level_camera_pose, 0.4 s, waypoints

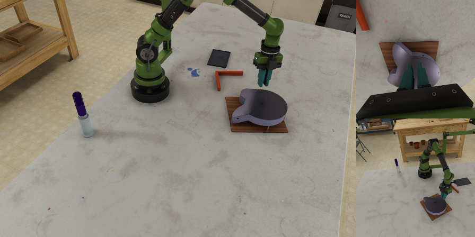R 350 696 915, 0 99 -16, 99 2 16, 13. Camera 811, 1 70 71, 100 -1 0
R588674479500599484599502516013

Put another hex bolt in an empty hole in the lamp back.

R582668495500599484599502516011
